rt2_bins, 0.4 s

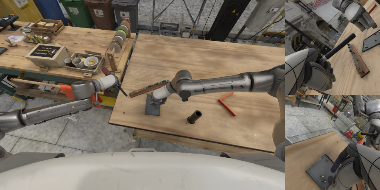R 449 -93 43, 0 0 -100, -13 99 0, 2, tips 17 37 122, 19 64 124, 7 47 80, -11 43 71. L 560 153 93, 45 -22 -87, -43 80 -42, 0, tips 24 -69 112, 22 -45 68, 6 -43 69, -11 -41 63. Base. Head 0 58. Camera 124 1 681, 53 0 -85, 0 -100 0

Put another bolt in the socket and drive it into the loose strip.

0 125 128 119 128 128 128 250 128 128 128 128 128 128 128 128 128 128 128 128 128 128 128 128 128 128 255 128 128 128 128 128 128 129 128 129 128 128 128 128 128 128 128 128
